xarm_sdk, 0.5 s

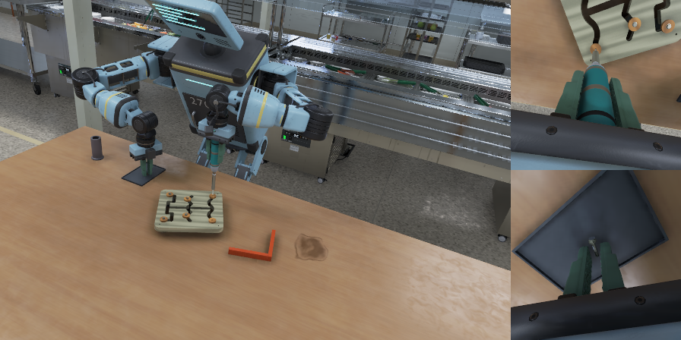R 395 -108 15, 0 1 -100, -91 41 0, 13. L 434 205 198, 0 0 -100, -1 -100 0, 30. Base. Camera 1470 762 838, -81 -32 -50, -42 90 11
right.set_servo_cartesian([394.7, -107.6, 15.3, 179.8, 0.3, -114.5])
right.set_gripper_position(98)
left.set_servo_cartesian([434.1, 205.3, 198.5, -180.0, 0.1, -0.3])
left.set_gripper_position(232)
base.move(0.0, 0.0, 0.0)

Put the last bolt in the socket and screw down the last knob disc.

right.set_servo_cartesian([394.6, -107.6, 15.4, 179.9, 0.3, -114.5])
left.set_servo_cartesian([434.3, 205.9, 196.6, -180.0, 0.0, -0.3])
left.set_gripper_position(11)
base.move(0.0, -0.1, 0.0)
